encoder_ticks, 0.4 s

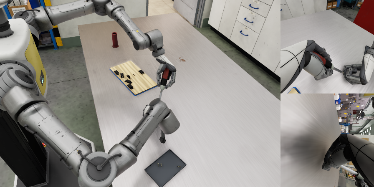R joints 40 61 -44 100 121 -57 -127, 615 -203 12, 53 52 -67, -70 71 0, 0, tips 19 44 122, 20 55 123, 7 48 70, -11 46 62. L joints 96 31 -95 87 100 -34 66, 674 -131 134, -42 -43 -80, -89 36 27, 19, tips 15 -31 134, 26 -66 135, 7 -66 135, -11 -47 60. Torso joints 620. Base. Camera 327 -848 794, 22 70 -67, 95 -30 0
2500,2740,1547,3191,3421,1403,599,0,19,44,122,20,55,123,7,48,70,-11,46,62,3140,2397,967,3032,3181,1663,2803,19,15,-31,134,26,-66,135,7,-66,135,-11,-47,60,620,0,0,2048

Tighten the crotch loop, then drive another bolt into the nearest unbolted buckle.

2500,2740,1547,3190,3421,1403,599,1,17,47,121,21,51,120,7,48,70,-11,45,63,3138,2391,961,3033,3169,1670,2815,4,13,-62,123,23,-51,129,6,-54,130,-11,-47,60,620,0,0,2048
